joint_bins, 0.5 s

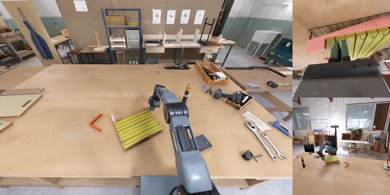R joints -7 65 48 19 77 -119, 643 127 857, -19 29 -94, -87 -50 2, 6. Torso joints 470. Base. Camera 25 167 1507, 76 1 -65, 1 -100 0

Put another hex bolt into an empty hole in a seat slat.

129 132 125 128 127 127 0 128 128 128 128
